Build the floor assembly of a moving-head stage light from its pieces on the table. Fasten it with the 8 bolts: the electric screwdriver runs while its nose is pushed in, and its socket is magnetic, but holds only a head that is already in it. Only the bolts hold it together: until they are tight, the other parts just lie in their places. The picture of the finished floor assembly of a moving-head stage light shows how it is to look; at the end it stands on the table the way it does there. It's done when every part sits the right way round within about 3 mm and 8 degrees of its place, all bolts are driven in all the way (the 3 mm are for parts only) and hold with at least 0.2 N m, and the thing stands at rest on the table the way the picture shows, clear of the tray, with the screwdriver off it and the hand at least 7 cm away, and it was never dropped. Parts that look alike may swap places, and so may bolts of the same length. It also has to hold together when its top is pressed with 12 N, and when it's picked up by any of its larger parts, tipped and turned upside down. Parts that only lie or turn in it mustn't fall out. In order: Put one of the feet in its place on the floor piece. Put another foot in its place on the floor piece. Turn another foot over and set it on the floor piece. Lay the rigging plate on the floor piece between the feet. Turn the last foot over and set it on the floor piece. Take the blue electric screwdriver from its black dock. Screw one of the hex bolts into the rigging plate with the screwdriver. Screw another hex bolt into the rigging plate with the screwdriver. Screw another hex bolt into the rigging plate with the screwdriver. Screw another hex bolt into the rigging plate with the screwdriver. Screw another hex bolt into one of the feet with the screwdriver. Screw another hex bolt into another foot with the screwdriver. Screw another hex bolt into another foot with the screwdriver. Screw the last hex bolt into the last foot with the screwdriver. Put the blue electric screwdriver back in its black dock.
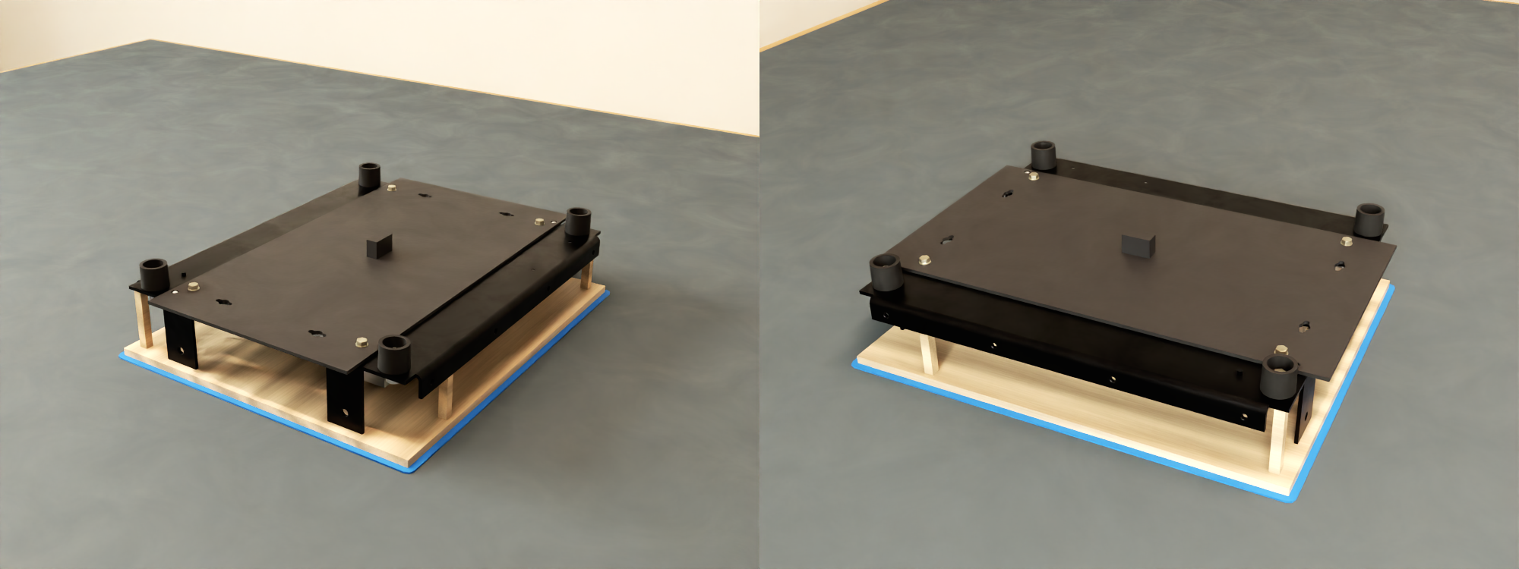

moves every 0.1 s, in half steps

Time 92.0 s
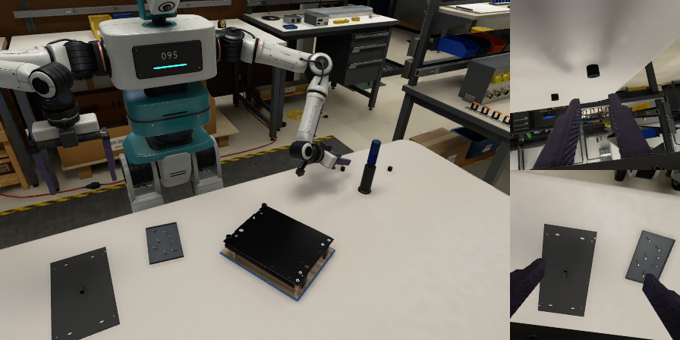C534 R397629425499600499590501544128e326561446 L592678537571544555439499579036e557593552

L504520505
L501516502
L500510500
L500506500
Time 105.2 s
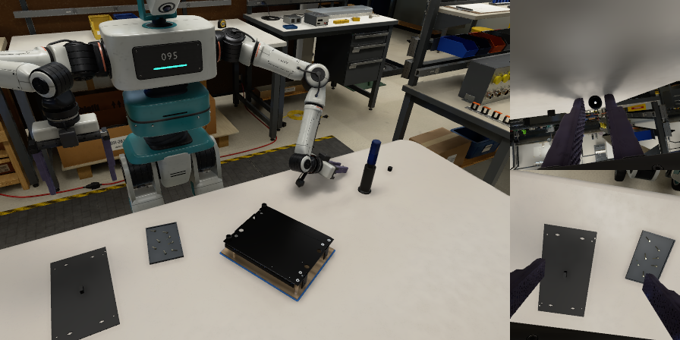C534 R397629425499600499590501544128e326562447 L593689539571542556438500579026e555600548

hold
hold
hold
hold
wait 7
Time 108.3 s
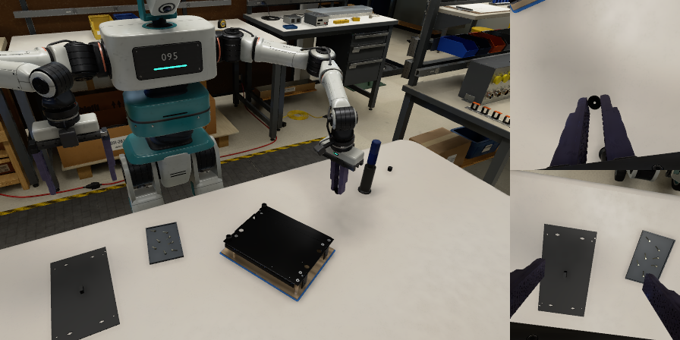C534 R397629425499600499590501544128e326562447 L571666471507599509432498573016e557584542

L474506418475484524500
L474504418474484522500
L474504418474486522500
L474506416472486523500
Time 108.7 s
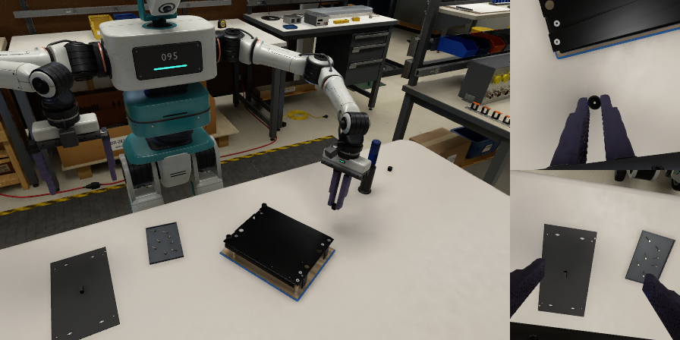C534 R397629425499600499590501544128e326562447 L566667453489599490424498565016e554588535

L476508417471484521500
L478508416471484519500
L478508423475486518500
L482512439480488516500
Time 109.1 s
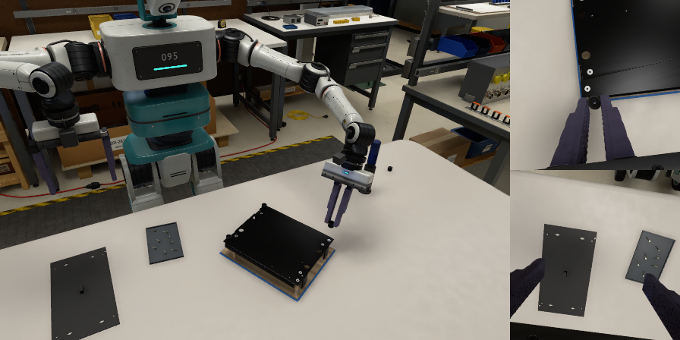C534 R397629425499600499590501544128e326562447 L561669436476592469418498557016e551594529

L489514457484490510500
L496518478491494505500
L498520494
L500512500
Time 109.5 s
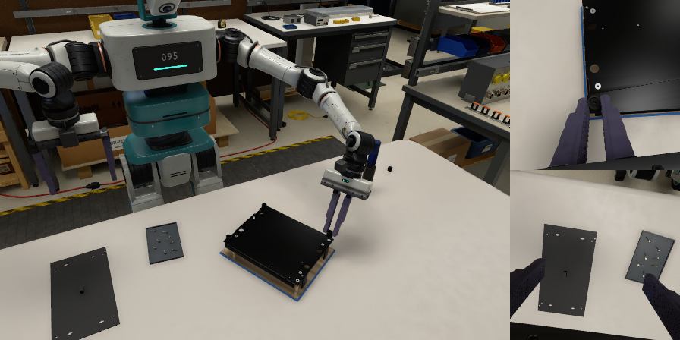C534 R397629425499600499590501544128e326562447 L560673431474589464416497554016e549597527

L501506502
L501504502
L502504499
hold
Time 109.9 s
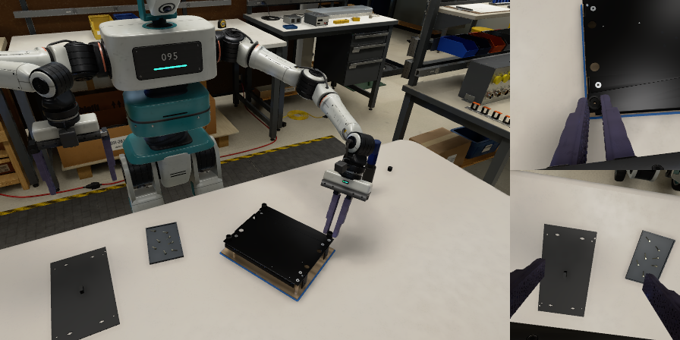C534 R397629425499600499590501544128e326562447 L560674431474589464416497554016e549598527

hold
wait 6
L499504498
L499508498
L499510498
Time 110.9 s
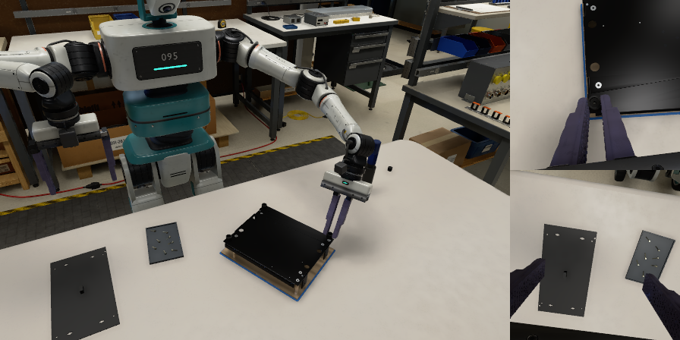C534 R397629425499600499590501544128e326562447 L560674431474590464416497554016e548598526

L500510500
L500506500
L502504499
L501504497
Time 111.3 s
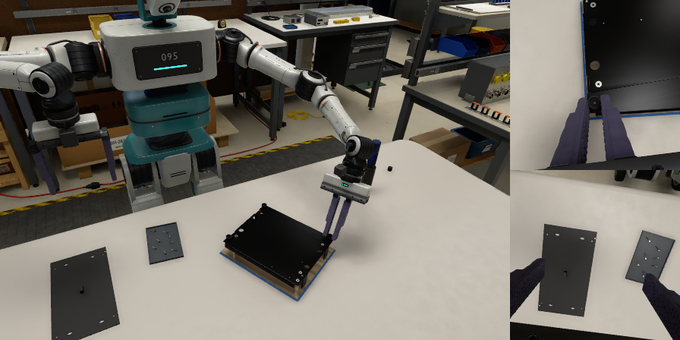C534 R397629425499600499590501544128e326562447 L560676431474590464416497554016e548599525

hold
L500504500
hold
hold
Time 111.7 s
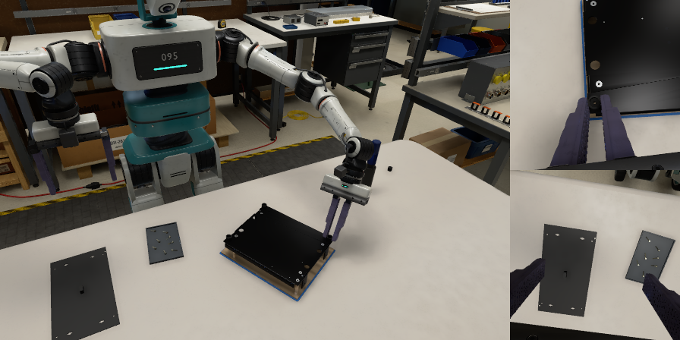C534 R397629425499600499590501544128e326562447 L560677431474589464416497554016e547599525

L502502499500500500515
L502502499500500500514
hold
L500502500
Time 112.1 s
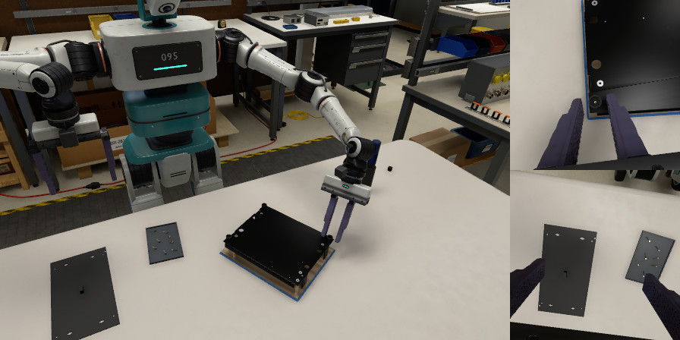C534 R397629425499600499590501544128e326562447 L561677431474589464416497554030e547599525

hold
hold
L500492500
L500474500
L500458513
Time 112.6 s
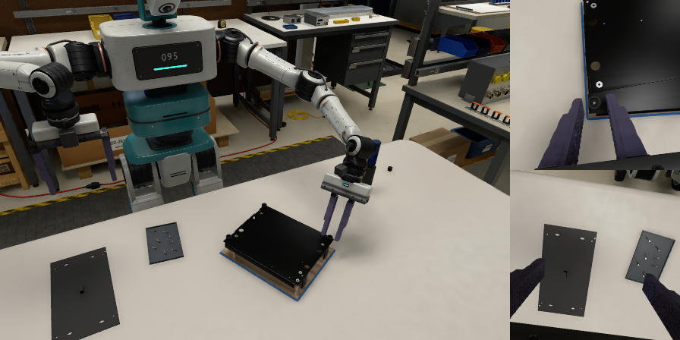C534 R397629425499600499590501544128e326562447 L560674431474590464416497554030e548598526

L497452539505500496500
L494454564509502495500
L491454580511502494500e533458573
L492456588512500493500
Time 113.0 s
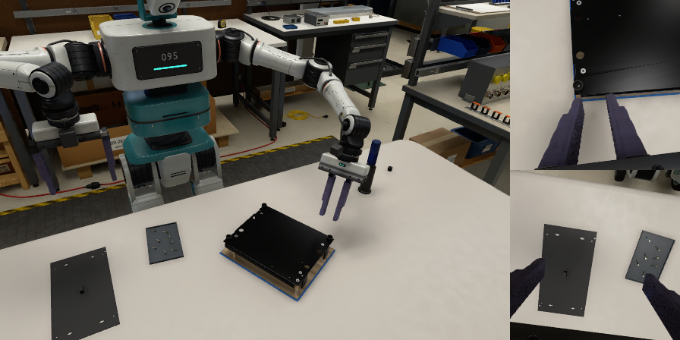C534 R397629425499600499590501544128e326562447 L559664443478592468416498554030e555591539

L494454589512500493500
L496456589513500495500
L496456589513500495500
L495458591512500493500
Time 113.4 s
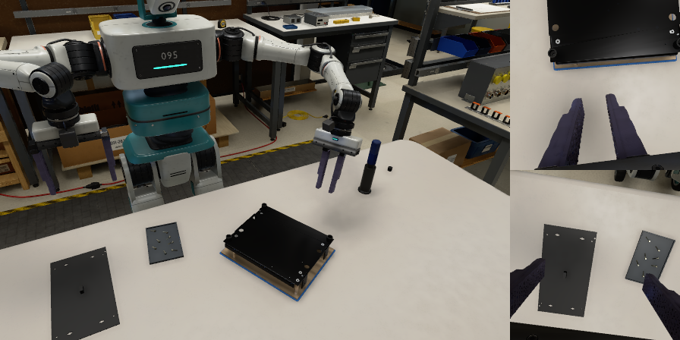C534 R397629425499600500590501544128e326562446 L558654463483596476415498553030e559584555

L498458592512502493500
L498458594513502495500
L496458593515500495500
L493458592515500495500
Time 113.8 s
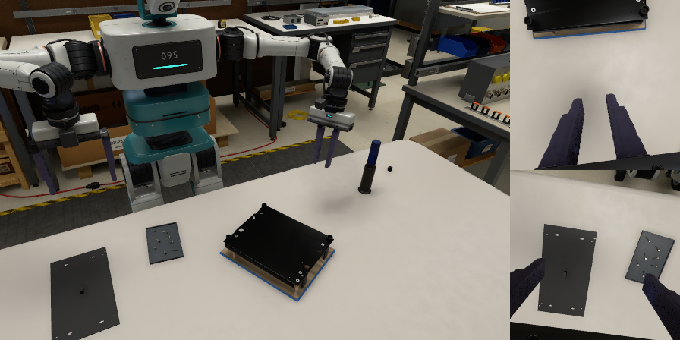C534 R397629425499600499590501544128e326562446 L557645483489598485415499553030e559579571

L493456592512500493500
L493456592512500493500
L494456589512500493500
L496458582513500495500
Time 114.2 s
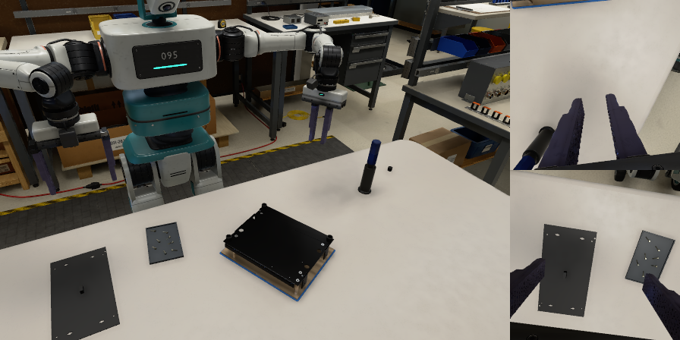C534 R397629425499600499590501544128e326562447 L556635503495600493415499553030e555577585

L495464568511502496500
L495474551509502497500
L500482534508500497500
L499488522
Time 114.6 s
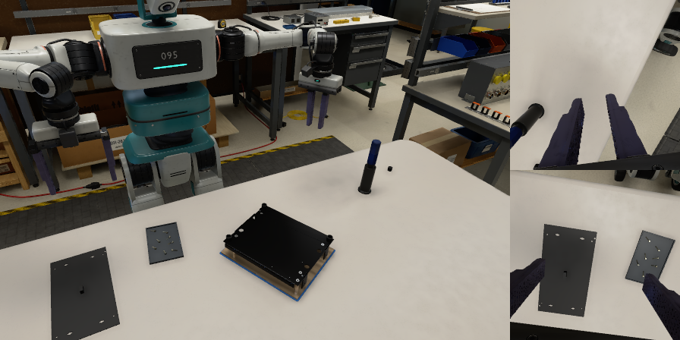C534 R397629425499600499590501544128e326562446 L555629515498600499415499553030e553576592

L498494511503500501500
L499496504
L501498502
hold
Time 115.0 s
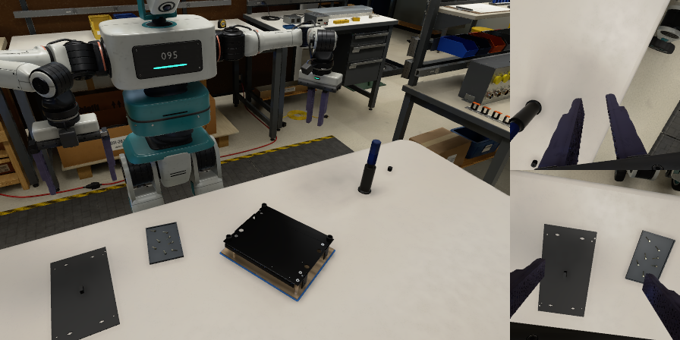C534 R397629425499600499590501544128e326562446 L555628517498600500415498553030e553576592

hold
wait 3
B497500500
B486500500
B470500500
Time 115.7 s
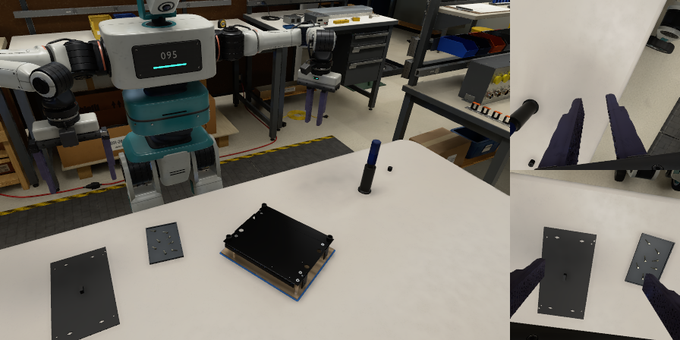C534 R395629427499600500590501544128e325562449 L553629519498600501415497553030e552576594

B457500500
B453500501
L499500503 B457500501
B469500500
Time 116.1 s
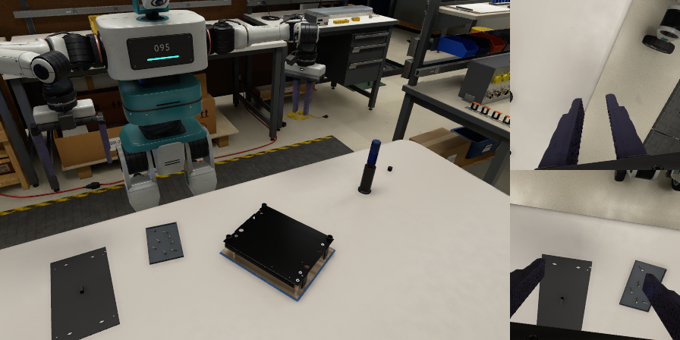C534 R386629446499600499590501544128e317562465 L544628538498600500415498553030e543575612

B487500500
R505502496 L502502499 B499500506
R516504492500496500500 L505502509502496499500 B503500518
R531500493500492500500 L507500531502492499500 B501500532
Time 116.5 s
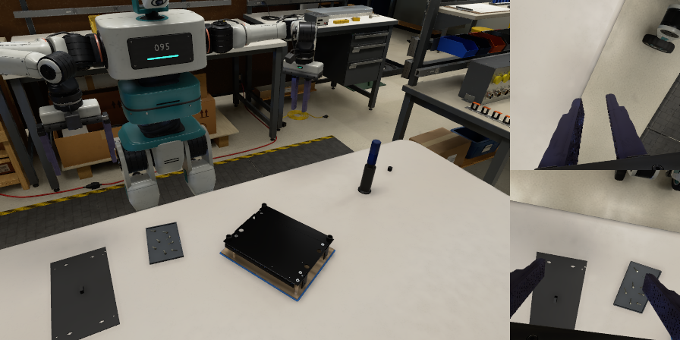C534 R392629445499600499587501549128e318561466 L545628546498600501412498548030e539575619

R542496498500490500500 L507500549500490500500 B500500545
R546498498500490500500 L504500552498490501500 B500500555
R544502499500490500500 L502500546500490500500e470506541 B500500563
R536502500500492500500 L499500539501492502500 B499500569
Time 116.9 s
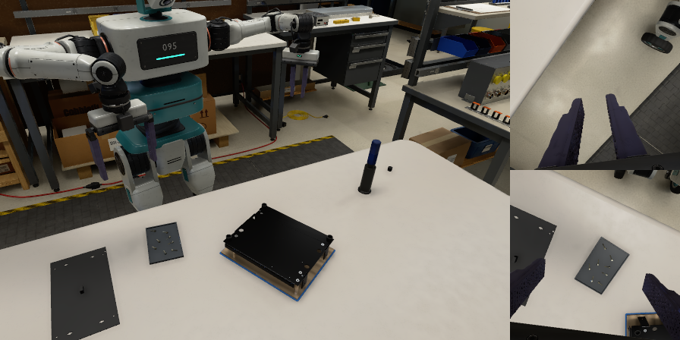C534 R423629444499600500572501569128e346559448 L546629580498600500403498525030e522576647

R527498503500494500500 L497500533501494502500 B499500573
R519498506500494500500 L496500525500496500500 B500500574
R510500503 B500500571
R499500498499500498500 L501500497 B500500565
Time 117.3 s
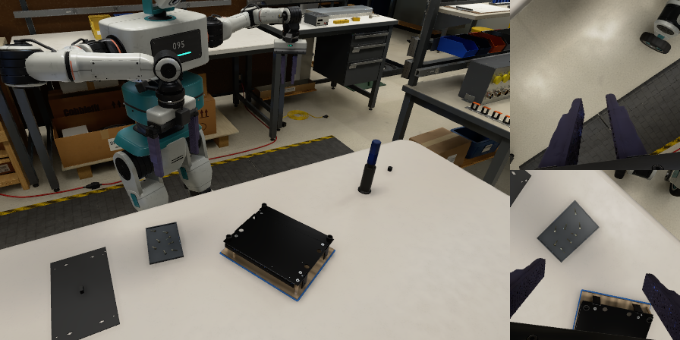C534 R453629452499600499552501585128e378558437 L538628614498600499400498500030e496576673

R488500496499504498500 L503500486500502500500 B500500558
R479500490499506498500e477498500 L509500478500504500500 B500500549
R472502487500508500500 L514500469502506499500e536502483 B500500537
R466500483500510500500 L517500460502510499500 B500500523
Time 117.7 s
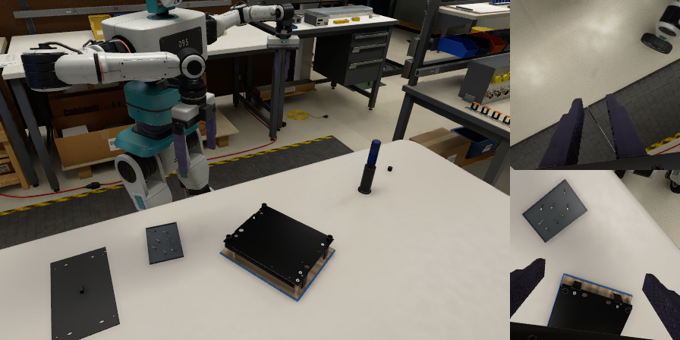C534 R464629456500600499545501589128e394559433 L533629625498600499400498490030e484576683

R458500479500510500500 L520498455500512500500 B500500509
R454500479500510500500 L522498449501512502500 B504500495
R452502479500512500500 L521500448500512500500 B511500482
R455502480500512500500e448512502 L522502445500512500500 B520500469
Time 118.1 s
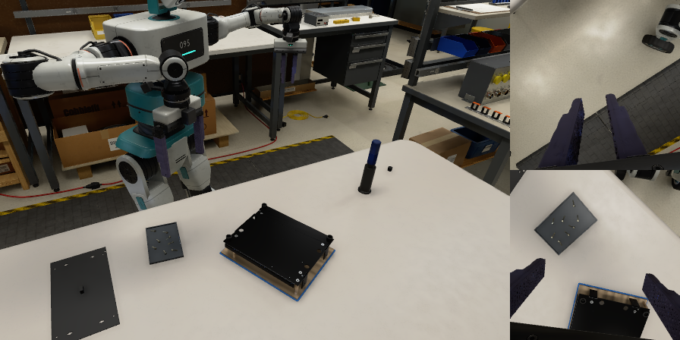C534 R453629449500600499555501584128e383563431 L541628609498600499400498503030e498576675

R455502482501512502500 L521500448500512500500 B528499456
R457502486501512502500 L518500449500512500500 B534498445
R458502490501510502500 L512502451500510500500 B539498437
R464500496500508500500 L508500459500508500500 B543497432
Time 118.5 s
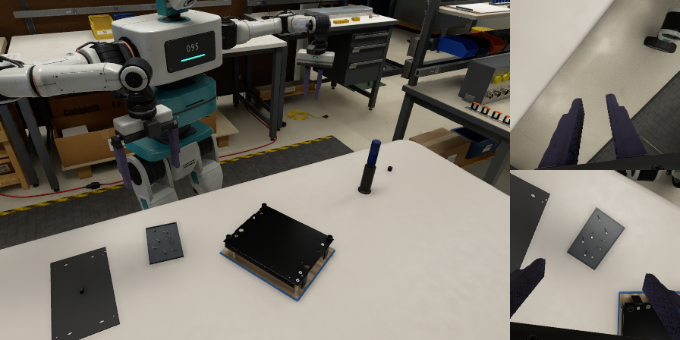C534 R435629434500600499574501567128e364566433 L561628565497600500404497528030e534576643

R474500499500508500500 L506500470499506498500 B545497429
R482500498 L501500480499504498500e510494486 B545497427
R489500500501502502500 L498500490 B544497429
R498500501 L500500500 B541497434
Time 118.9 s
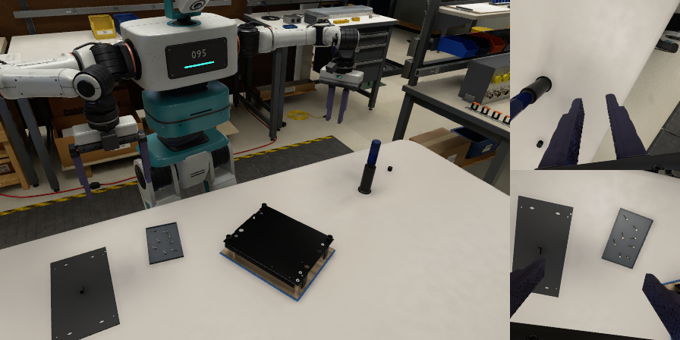C534 R418629420499600499589501546128e348568437 L573629517498600501414498551030e566575597

R508500499500498500500 L502500510500498500500 B537498441
R518500498500494500500 L502498523500496500500 B531499450
R526500495500492500500 L503498533499494498500 B523499461
R533498492500492500500 L506500540499492498500 B515499474
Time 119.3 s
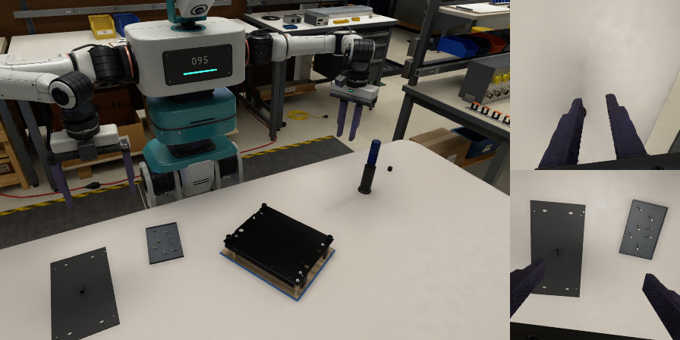C534 R412629412499600500593501537128e343566438 L576629492498600501420498560030e580575569

R539498490500490500500 L508498546500490500500 B508500488
R543498489500490500500 L512498549498488501500
R540498492498490501500 L512500545498490501500e482506545
R525500497 L507500530500494500500
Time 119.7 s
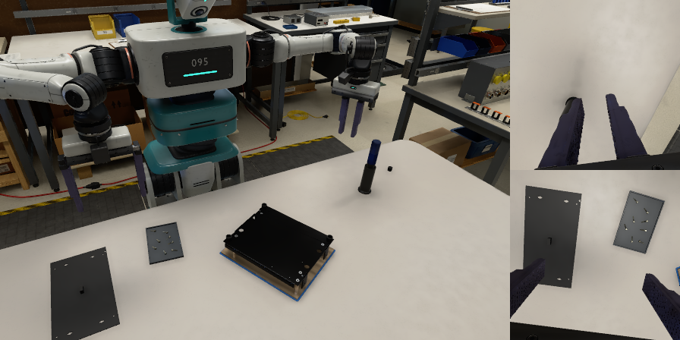C534 R420629410499600499590502543128e349563432 L579629500498600500416498554030e578575575

R509500497499498498500 L500498513
hold
R502500499e503492501 L501502502
hold
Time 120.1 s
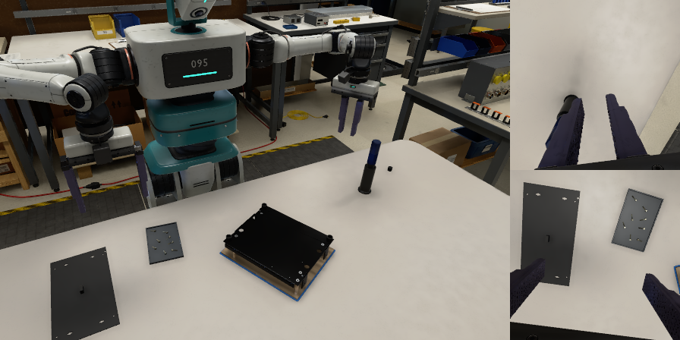C534 R421629409499600499590501543128e350562431 L579628501498600501416498554030e577576576

hold
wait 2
R500500500
R500500500500500500460 L501500502500500500506
R497506497500506500460 L514502508
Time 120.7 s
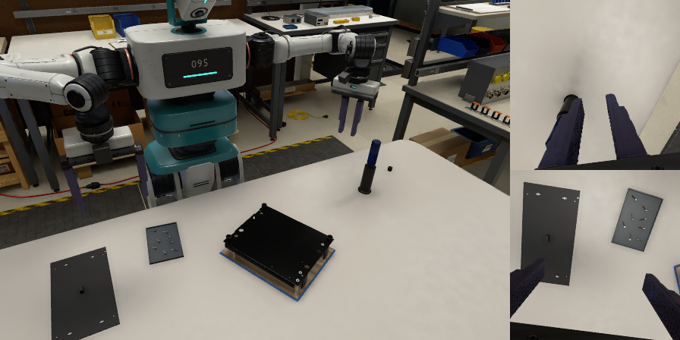C534 R421629409499600499590501543128e350562432 L579629501498600501416498554030e577576576

R492514495500514500460 L528506518
R486522492500522500460 L545512530
R483530489500528500460 L561516538
R481534488500534500460 L571518542
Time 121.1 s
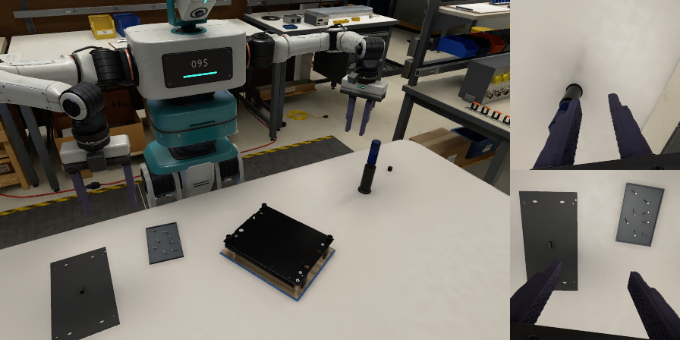C534 R418633408499600500596501529080e349564432 L589631507498600501416498554036e575575582

R478536487500536500460 L577516547
R478538487500538500500 L580510550
R478540487500538500500 L582504551
R477542485500538500500 L584500550
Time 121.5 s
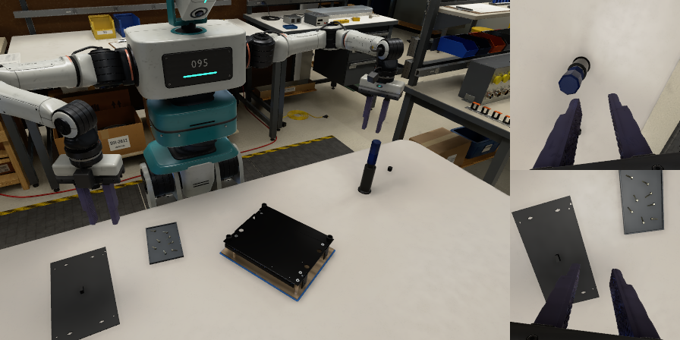C534 R413642405499600500600501500040e346568434 L606633518497600501416497554036e572574586

R475542484498538501500 L584500550
R475540484498536501500 L582508551
R476538486500536500500 L580518550
R477538485500538500500 L575530549
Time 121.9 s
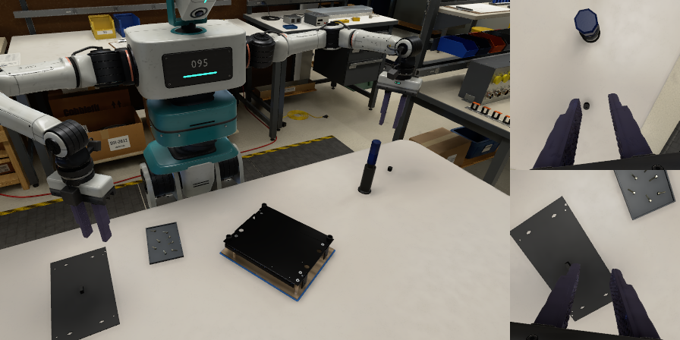C534 R408651402499600500596501472040e344571436 L624635529497600501416497554036e572574586

R478540487500538500500e495504504 L572540546
R478538487500538500500 L561556538e510512481
R478538487498538501500e495508504 L546574528
R476542487500538500500 L530586517
